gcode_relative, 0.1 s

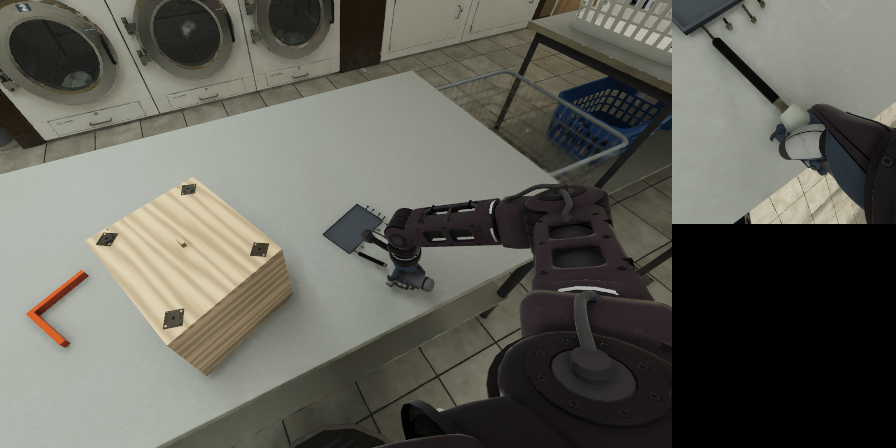R 363 -307 13, -41 46 -79, 25 -78 -58, 0, tips 30 55 85, 17 29 60, 5 28 60, -8 24 58, -18 24 56. Base. Head -26 51. Camera 118 -36 696, 56 -27 -78, -44 -90 0

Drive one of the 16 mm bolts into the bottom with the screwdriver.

G91 G1 X0.1 Y2.1 Z0.9 A1.9 B0.7 C-0.9 S0.0
